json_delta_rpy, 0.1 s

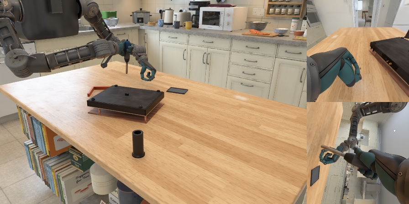R 494 211 258, 50 79 -34, -75 60 28, 0, tips 65 96 78, 21 32 75, 5 29 62, -11 31 64. L 451 321 64, 17 -50 -85, -95 -30 -1, 0, tips 18 -40 106, 19 -53 107, 7 -45 63, -10 -43 56. Base. Camera 1432 -708 521, -62 69 -38, 75 67 -1

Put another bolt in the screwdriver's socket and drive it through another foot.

{"right": {"position": {"x": 10.2, "y": 1.7, "z": 0.9}, "rotation": {"roll": 0.9, "pitch": 2.5, "yaw": -2.8}}, "left": {"position": {"x": -0.7, "y": -4.0, "z": 5.0}, "rotation": {"roll": -3.5, "pitch": -0.6, "yaw": 2.1}}}
